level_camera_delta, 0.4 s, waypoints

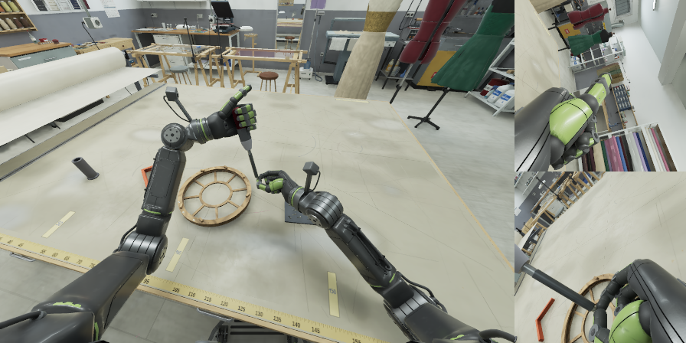R -4 403 361, -95 24 22, 28 25 93, 0, tips 18 41 106, 19 53 108, 7 45 63, -10 43 56, -22 42 51. L 4 191 404, 86 -35 -36, -44 -16 -89, 0, tips 65 -95 79, 22 -33 66, 5 -32 67, -11 -31 67, -29 -45 76. Base. Head 0 45. Camera 1365, 0 71 70, 100 0 0

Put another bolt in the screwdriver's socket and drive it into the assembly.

R500501502500500500500t500505498i501494496m500500500r500500500l500500500 L500500500500500500500t499499500i500497495m500496493r500497494l500500498 B500500500
